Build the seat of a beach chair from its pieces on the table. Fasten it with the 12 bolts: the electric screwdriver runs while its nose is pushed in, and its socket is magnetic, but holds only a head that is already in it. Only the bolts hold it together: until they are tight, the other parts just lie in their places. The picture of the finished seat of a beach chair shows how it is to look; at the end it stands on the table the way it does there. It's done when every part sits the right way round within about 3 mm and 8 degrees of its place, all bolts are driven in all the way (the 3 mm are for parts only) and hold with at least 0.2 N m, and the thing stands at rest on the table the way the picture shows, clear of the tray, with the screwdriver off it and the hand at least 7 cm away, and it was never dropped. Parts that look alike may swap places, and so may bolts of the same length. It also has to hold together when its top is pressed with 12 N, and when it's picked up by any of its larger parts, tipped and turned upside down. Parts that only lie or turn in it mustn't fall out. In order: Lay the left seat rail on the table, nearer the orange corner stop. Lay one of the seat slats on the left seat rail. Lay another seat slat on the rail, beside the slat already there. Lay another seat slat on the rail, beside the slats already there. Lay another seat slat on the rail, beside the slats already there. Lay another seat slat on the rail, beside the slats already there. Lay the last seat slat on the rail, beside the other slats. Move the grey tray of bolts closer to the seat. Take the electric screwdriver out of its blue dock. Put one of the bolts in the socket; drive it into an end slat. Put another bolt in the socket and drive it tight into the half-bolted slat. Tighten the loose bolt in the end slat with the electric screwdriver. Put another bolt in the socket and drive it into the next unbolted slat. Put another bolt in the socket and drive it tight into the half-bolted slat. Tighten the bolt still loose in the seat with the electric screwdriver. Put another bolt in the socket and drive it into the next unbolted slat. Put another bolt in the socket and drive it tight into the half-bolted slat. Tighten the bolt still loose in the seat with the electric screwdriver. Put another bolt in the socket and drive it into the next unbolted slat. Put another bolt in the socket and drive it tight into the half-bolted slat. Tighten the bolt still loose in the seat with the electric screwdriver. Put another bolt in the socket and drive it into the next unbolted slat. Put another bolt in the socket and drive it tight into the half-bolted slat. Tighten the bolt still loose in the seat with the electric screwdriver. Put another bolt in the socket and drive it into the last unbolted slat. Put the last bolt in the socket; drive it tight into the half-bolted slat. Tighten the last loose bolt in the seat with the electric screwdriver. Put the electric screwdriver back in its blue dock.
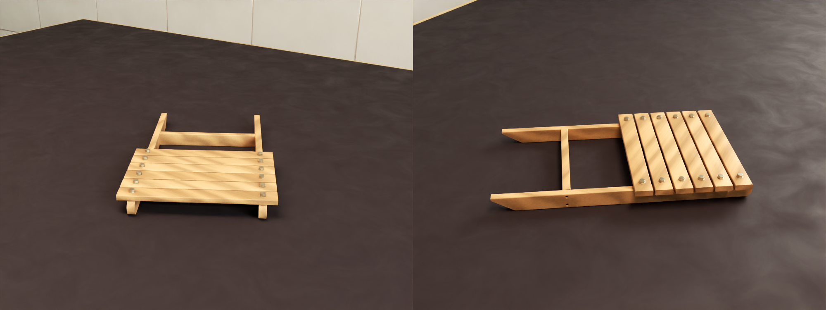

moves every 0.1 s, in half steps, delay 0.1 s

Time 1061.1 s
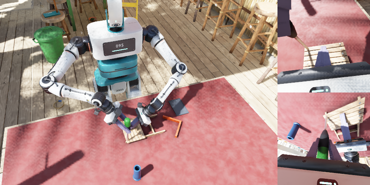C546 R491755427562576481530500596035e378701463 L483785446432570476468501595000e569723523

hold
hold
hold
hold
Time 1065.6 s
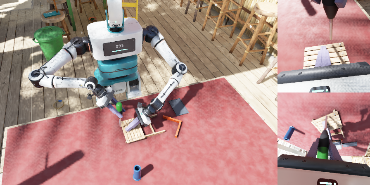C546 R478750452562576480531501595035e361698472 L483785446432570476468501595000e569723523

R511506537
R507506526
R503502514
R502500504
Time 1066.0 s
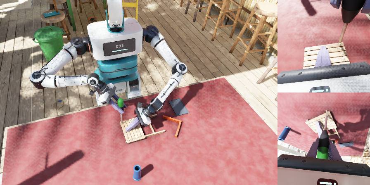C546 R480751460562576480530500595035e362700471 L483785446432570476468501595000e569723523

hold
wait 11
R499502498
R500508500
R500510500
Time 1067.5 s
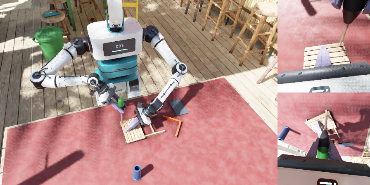C546 R480751460562576480530500595035e362700471 L483785446432570476468501595000e569723523

R500510500
R499508498
R501506497
R501506497
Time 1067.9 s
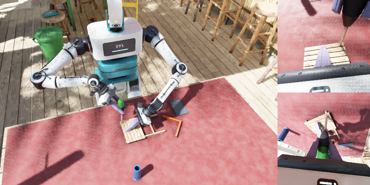C546 R480753460562576480530500595035e362701472 L483785446432570476468501595000e569723523

R500506500
R497510499
R497512499
hold
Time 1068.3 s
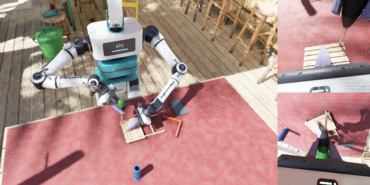C546 R480754460562576480530500595035e362701472 L483785446432570476468501595000e569723523

R500510500
R500510500
R500510500
hold
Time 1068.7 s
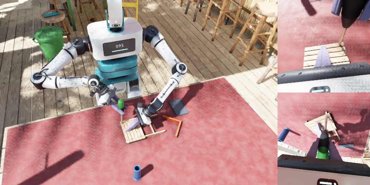C546 R480754460561576480530501595035e363702472 L483785446432570476468501595000e569723523

hold
R502508499
hold
R499508498
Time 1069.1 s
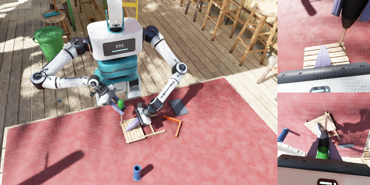C546 R480755460562576480530500595035e363702472 L483785446432570476468501595000e569723523

R499508498
hold
R501510497
hold
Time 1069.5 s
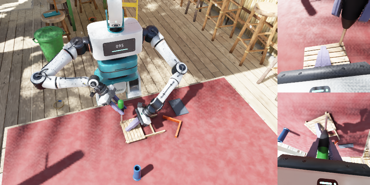C546 R480755460562576480530500595035e362702472 L483785446432570476468501595000e569723523

hold
hold
R499510498
hold
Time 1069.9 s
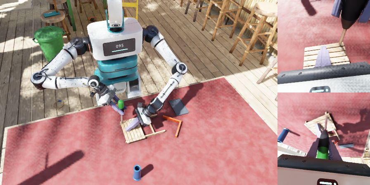C546 R480755460562576480530500595035e363702472 L483785446432570476468501595000e569723523

hold
R501510497
hold
hold
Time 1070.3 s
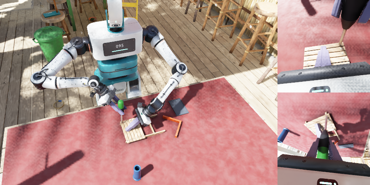C546 R480755460562576480530500595035e362702472 L483785446432570476468501595000e569723523

hold
hold
hold
hold
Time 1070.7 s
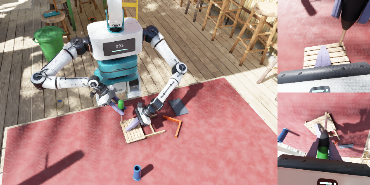C546 R480756460562576481529500596035e362702472 L483785446432570476468501595000e569723523

hold
hold
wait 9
R500504500
R500500500
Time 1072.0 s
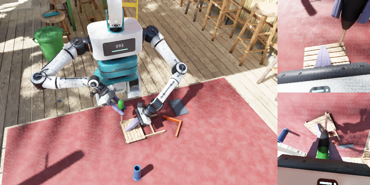C546 R480756460562576480530500595035e362702472 L483785446432570476468501595000e569723523

R502500499
R501500497
hold
hold
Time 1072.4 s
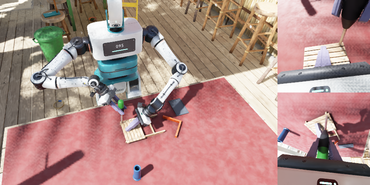C546 R480755460561576480530500595035e363702472 L483785446432570476468501595000e569723523

hold
hold
hold
hold
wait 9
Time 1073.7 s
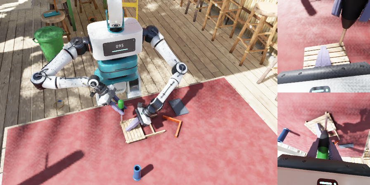C546 R480755460562576480530500595035e362702472 L483785446432570476468501595000e569723523

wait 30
R502498499
R502492499
R500478500
R499458498
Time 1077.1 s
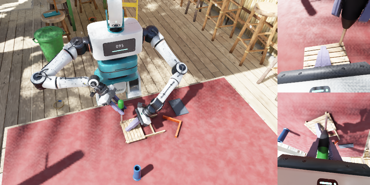C546 R480755460561576480530500595035e363702472 L483785446432570477468501595000e569723523

R499446498e499468494 L504520507
R500434500 L503516505
R499422498 L502506504
R499414498 L502492504
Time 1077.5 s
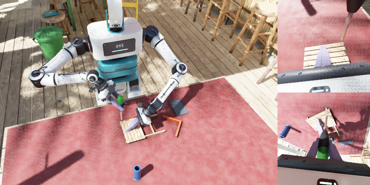C546 R480743460562576480530500595035e362696470 L483785446432570477468501595000e569723523

R502408499 L506472506500504496500
R503406496500502500500 L514456508494508494514
R505420484501506502500 L535456522490516485508
R509440467501510502500 L554464536486524478512
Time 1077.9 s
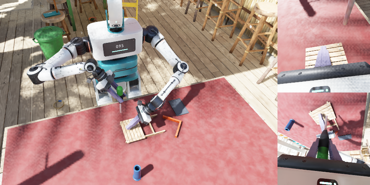C546 R480723460561577480531500595035e364688468 L485780447434572478471503596000e571719523

R516468441502516504500e531476481 L567472547480532472500e546452525
R517492420503522505500 L576476554480538468511
R518506408503528505500 L582476558483542468500
R519510403502530504500 L584476557483544468515
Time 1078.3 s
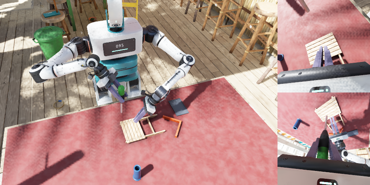C546 R483716448556579475541499591035e372682464 L498773457446582481495520598009e581709528

R521510402501530502500 L584474557485544469500
R522512403499530503500e553494480 L583476559487546468506
R522512403499530503500 L580476559490548469500
R521512402498530501500 L580474559493548470506
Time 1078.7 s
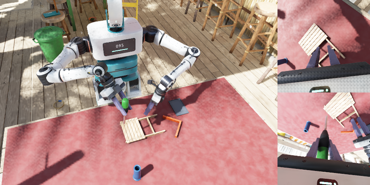C546 R488718427547581465561499579035e383682459 L516767470461591486533528590030e590701538

R519514403498530501500 L582474558495548471500
R518512404496530500500 L584474557496548472506e520464541
R520510404495530498500e563496490 L584474557499550473500
R522510403495530498500 L582472558502550474506e515474544
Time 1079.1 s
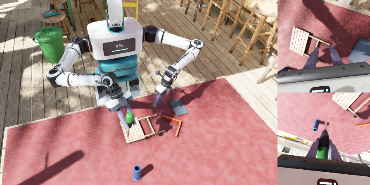C546 R493722405537582456577500564035e397682456 L534761483478597491568522570042e595693548

R521512402494530497500 L578474555503548476500
R519514403494530497500 L573478549504544477500
R520508407492528498500 L554480536504534482500
R519506414491526496500 L535488526505522488500
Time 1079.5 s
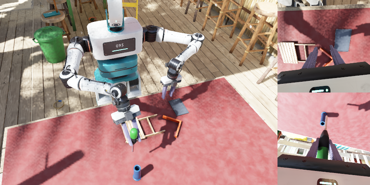C546 R498725384527580446589500545035e414682456 L551756495494600497591507541048e598688559

R514506435491520496500 L518496513503512494500
R511504457495512498500 L506500503501504497505
R505500479
R502496495497502499500
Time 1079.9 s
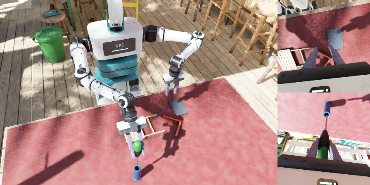C546 R502726369520577440595499531035e431682460 L555754498500600499595501531048e598687561

hold
L498500501500500500505
L500500500500500500497
hold
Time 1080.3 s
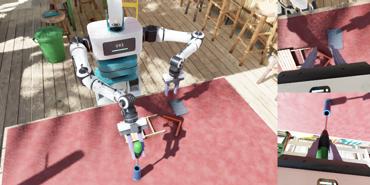C546 R502726368520576439595499530035e432682460 L555754498500600499595500531053e598687561

hold
L498498501500500500507
hold
L500500500
hold
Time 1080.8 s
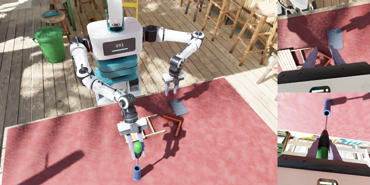C546 R502726368520576439595499530035e432682460 L555754498500600499595500531050e598687561

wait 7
R500502500
R500508500
R498516501
R498522501
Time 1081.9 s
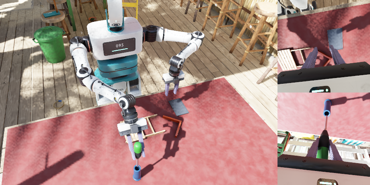C546 R502727368520577439595499530035e432683460 L555754498500600499595500531050e598687561

R500526500498498501500
R501524502
R501518502500500500500
R500510500e503498501
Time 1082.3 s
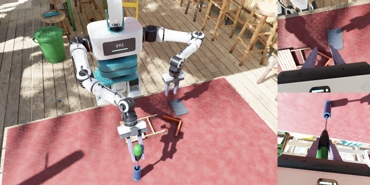C546 R502733368520576438595500531035e431686460 L555754498500600499595500531050e598687561

R500504500
hold
hold
hold
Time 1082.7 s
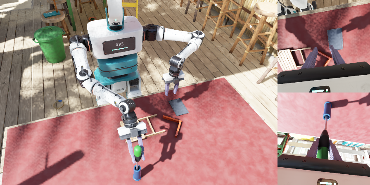C546 R502735368520576438595500531035e431686460 L555754498500600499595500531050e598686561

hold
hold
R501502502
R501510502
R501524502
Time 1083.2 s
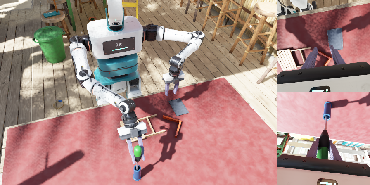C546 R502735368520576438595500531035e431686460 L555754498500600499595500531050e598686561

R500542500
R500554500
R498560501
R498556501
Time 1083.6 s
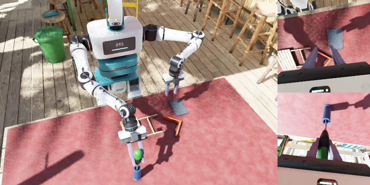C546 R502744368520576439595500531035e432691460 L555754498500600499595500531050e598686561

R501550502
R501538502
R501524502
R498516501
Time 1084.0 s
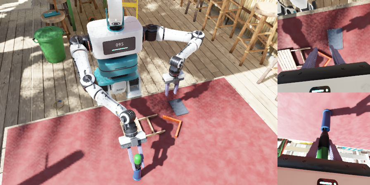C546 R502756368520576438595500531035e434697462 L555754498500600499595500531050e598686561

R498510501
R499506498
hold
hold
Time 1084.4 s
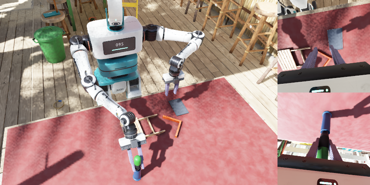C546 R502759368520576439595500531035e435698463 L555754498500600499595500531050e598686561

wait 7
R500500500
hold
hold
R500502500
R500504500500500500535
hold
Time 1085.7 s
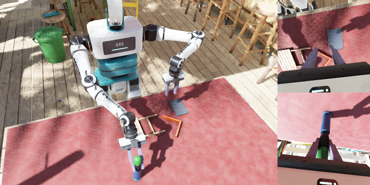C546 R502759368520576439595500531035e435698463 L555754498500600499595500531050e598686561

hold
R499500498
hold
hold
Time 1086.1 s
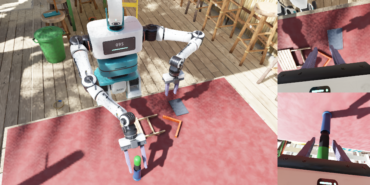C546 R502759368520576438595500531070e435698463 L555754498500600499595500531050e598686561

R500500504
R499496510
R494488517
R489478529e445488483
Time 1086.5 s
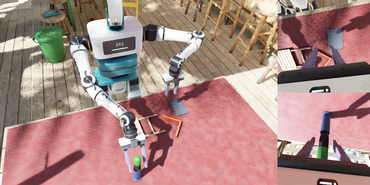C546 R502759369520576438595500531070e433698462 L555754498500600499595500531050e598686561

R485470540
R483468548
R483466553
R483466555
